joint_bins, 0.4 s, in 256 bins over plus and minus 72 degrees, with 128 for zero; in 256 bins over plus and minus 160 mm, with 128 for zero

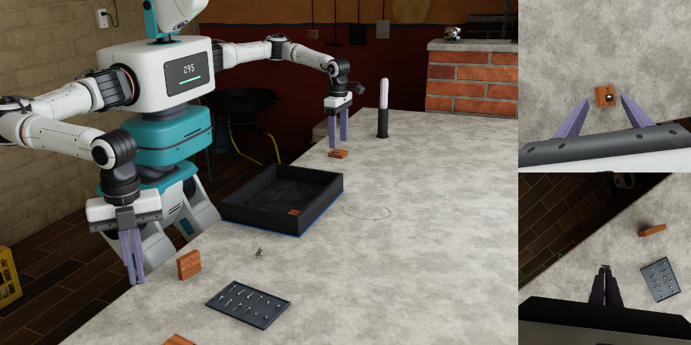R joints 106 83 -110 84 -88 86 -136, 410 -563 100, 1 0 -100, 69 72 1, 4. L joints 86 76 -95 98 -92 82 -162, 427 444 55, 0 1 -100, -7 -100 -1, 76. Torso joints 301. Base. Camera 1050 -1151 637, -48 80 -38, 87 49 -5

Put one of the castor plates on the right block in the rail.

126 123 131 141 128 128 191 0 128 128 128 128 128 128 128 151 128 128 128 128
